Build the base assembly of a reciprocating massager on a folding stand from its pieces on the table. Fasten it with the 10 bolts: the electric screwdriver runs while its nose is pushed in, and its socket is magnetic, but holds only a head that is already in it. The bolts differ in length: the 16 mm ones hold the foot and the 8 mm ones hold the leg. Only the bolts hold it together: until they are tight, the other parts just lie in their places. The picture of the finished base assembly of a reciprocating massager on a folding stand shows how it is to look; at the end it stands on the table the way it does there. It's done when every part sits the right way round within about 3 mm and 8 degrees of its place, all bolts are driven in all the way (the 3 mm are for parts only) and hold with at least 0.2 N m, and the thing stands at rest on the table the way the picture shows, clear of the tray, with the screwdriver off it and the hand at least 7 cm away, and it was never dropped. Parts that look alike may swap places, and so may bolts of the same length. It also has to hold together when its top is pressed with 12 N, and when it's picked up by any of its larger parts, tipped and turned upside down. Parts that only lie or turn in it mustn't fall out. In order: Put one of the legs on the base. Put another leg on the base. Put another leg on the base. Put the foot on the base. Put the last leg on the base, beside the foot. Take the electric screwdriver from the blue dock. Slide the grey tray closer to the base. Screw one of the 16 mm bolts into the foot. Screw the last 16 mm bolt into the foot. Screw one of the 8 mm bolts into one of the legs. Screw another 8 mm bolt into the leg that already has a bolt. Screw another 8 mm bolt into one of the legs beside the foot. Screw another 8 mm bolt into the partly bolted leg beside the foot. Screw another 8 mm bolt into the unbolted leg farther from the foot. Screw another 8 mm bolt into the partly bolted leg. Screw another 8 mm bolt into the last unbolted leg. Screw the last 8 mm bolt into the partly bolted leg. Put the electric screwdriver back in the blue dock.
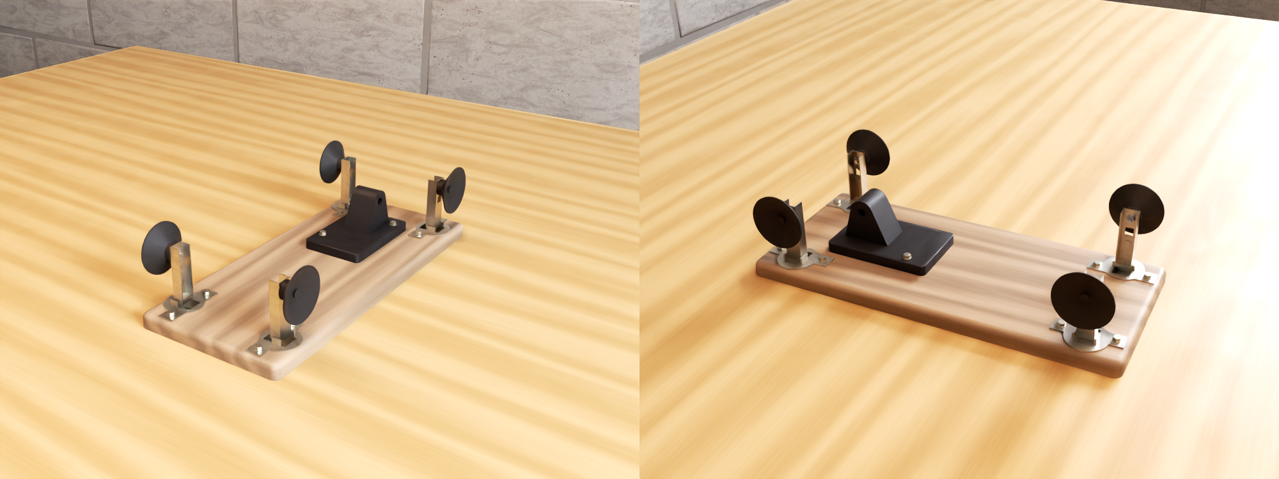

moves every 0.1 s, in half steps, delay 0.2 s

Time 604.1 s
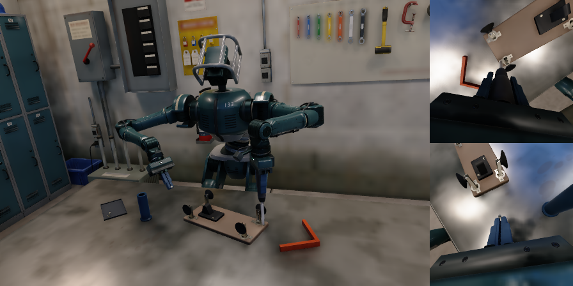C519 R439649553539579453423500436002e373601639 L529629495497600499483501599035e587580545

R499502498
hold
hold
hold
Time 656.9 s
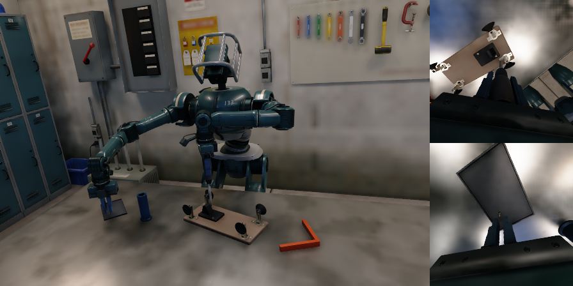C519 R372663539500600500599499515010e384599612 L481625533497600499483500599035e557577538

hold
hold
hold
hold
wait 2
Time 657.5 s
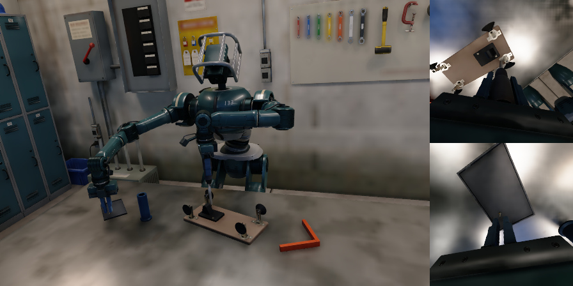C519 R371663539500600500599500516010e384599612 L481625533497600499483500599035e557577538

hold
hold
hold
hold
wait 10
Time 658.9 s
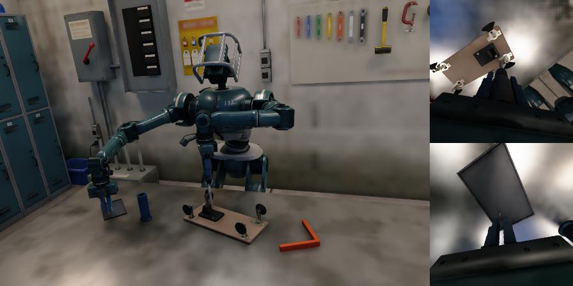C519 R371663539500600500599500516010e384599612 L481625533497600499483500599035e557577538

hold
hold
hold
hold
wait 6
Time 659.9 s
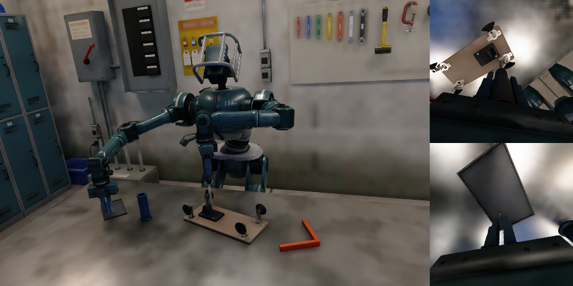C519 R371663539500600500599500516010e384599612 L481625533497600499483500599035e557577538

hold
hold
hold
hold
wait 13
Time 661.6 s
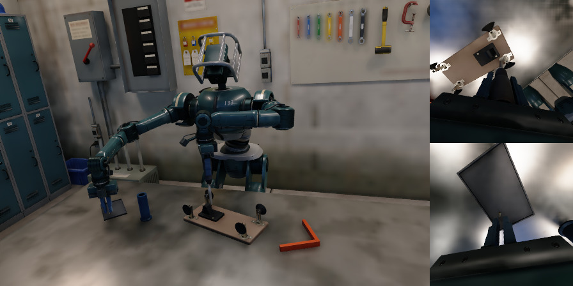C519 R371663539500600500599500516010e384599612 L481625533497600499483500599035e557577538

hold
R502502499 L496500498
R502506499 L495502497
R502512499 L496502495
R502514499
R502514499 L498502501
